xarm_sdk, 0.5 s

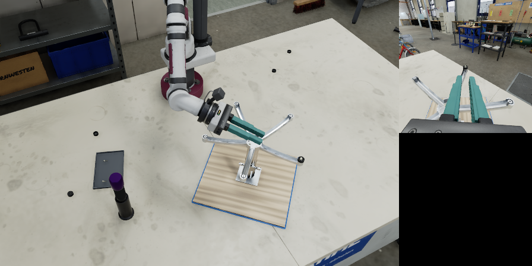R 521 7 251, 67 68 -31, 69 -72 -9, 14. Camera 1041 -421 1014, -59 28 -75, 43 90 0
arm.set_servo_cartesian([521.4, 7.4, 250.8, -163.3, -71.4, 27.6])
arm.set_gripper_position(151)

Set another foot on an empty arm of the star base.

arm.set_servo_cartesian([434.4, -73.1, 254.4, -159.4, -61.5, 8.8])
arm.set_gripper_position(342)
